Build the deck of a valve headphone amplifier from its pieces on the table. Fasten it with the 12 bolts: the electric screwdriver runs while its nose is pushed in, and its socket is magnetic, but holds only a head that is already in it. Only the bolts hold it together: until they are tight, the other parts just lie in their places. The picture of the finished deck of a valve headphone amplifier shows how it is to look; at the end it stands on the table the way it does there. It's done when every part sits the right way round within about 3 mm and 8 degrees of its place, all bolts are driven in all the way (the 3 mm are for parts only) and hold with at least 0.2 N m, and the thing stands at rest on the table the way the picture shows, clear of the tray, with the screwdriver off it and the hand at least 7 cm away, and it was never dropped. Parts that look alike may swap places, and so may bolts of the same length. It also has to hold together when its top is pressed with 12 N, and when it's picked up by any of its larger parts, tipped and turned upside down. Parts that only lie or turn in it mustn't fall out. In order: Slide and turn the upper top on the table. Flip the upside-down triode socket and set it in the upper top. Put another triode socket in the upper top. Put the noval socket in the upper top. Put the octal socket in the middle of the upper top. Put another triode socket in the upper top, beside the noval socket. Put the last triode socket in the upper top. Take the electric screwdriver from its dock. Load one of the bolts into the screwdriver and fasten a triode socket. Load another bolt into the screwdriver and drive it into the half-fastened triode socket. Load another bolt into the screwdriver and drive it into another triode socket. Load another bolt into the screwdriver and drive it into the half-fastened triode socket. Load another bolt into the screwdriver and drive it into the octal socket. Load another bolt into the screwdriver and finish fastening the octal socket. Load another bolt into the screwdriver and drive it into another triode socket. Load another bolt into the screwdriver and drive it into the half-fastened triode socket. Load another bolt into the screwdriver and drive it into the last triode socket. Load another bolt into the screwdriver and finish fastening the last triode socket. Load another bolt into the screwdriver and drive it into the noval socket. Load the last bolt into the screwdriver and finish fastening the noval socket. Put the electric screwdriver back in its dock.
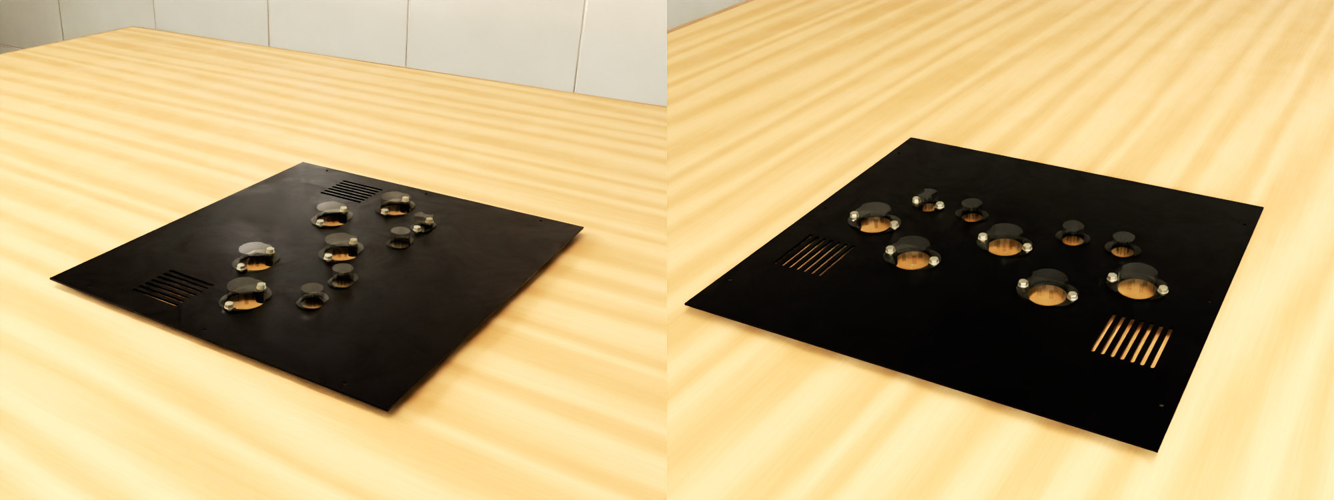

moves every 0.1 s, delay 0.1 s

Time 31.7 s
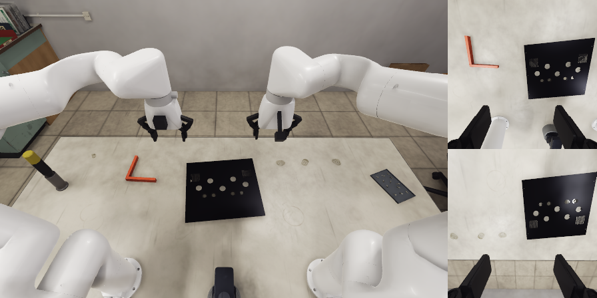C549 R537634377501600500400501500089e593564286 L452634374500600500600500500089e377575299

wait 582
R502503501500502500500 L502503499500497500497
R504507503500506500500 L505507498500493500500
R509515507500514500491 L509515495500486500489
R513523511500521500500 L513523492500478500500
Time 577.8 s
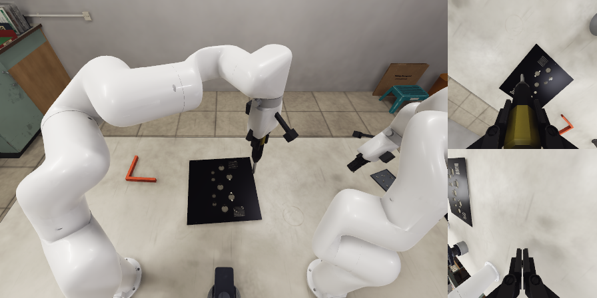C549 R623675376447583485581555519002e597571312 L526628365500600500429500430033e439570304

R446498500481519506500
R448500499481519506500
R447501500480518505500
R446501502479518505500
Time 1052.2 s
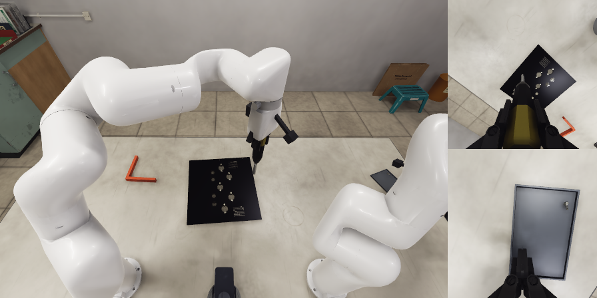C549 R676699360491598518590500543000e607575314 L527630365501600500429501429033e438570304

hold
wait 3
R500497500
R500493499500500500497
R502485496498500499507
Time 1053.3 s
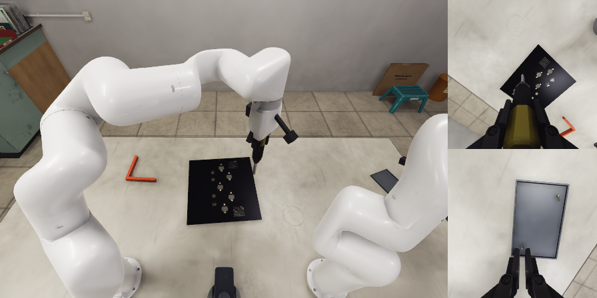C549 R678690357493599514590500543008e603572310 L527630365501600500429501429033e438570304

hold
hold
hold
hold
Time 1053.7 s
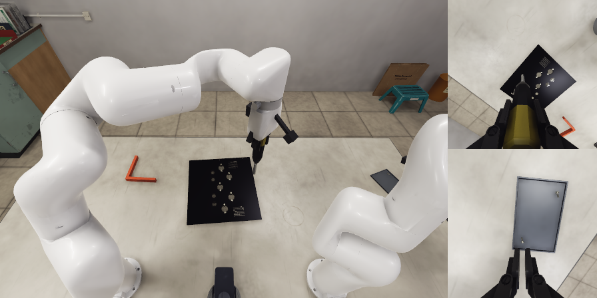C549 R678688356494599512590500544008e602571308 L527630365501600500429501429033e438570304

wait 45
R500502502
R497507506
R494513510
R493517511
R495517509
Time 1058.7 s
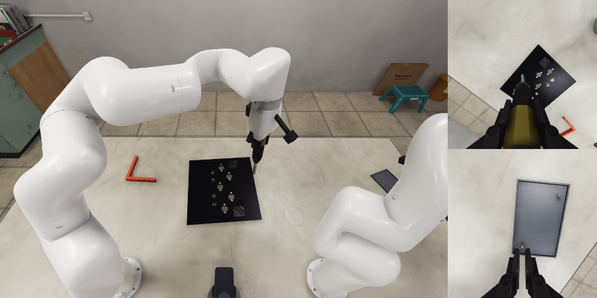C549 R677691358494599512590500544008e603572310 L527630365501600500429501429033e438569304

R497514506
R499511504
R500509500
R501506500
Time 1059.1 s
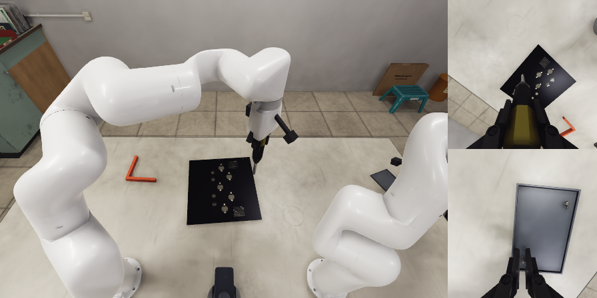C549 R676697360494599512590500544008e605574314 L527630365501600500429501429033e438569304

R500504500
hold
hold
hold
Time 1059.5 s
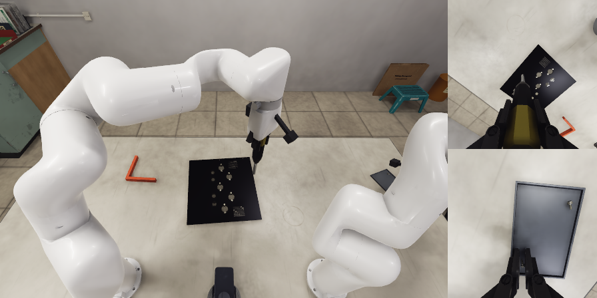C549 R676699361494599512590500544008e605575315 L527630365501600500429501429033e438569304

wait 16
R500502500
R500503499
R500503499
hold
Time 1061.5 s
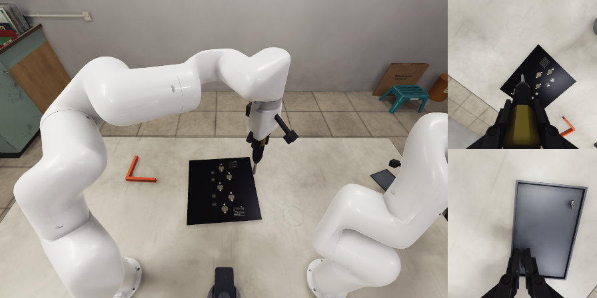C549 R676699360494599512590500544008e606575315 L527630365501600500429501429033e438570304

hold
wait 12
R500500500500500500492
hold
hold
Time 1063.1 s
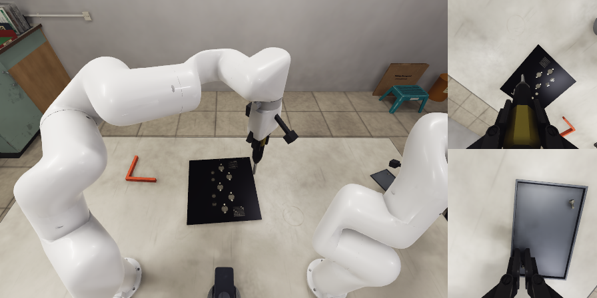C549 R676700360494599512590500544003e606575315 L527630365501600500429501429033e438570304

hold
hold
hold
hold
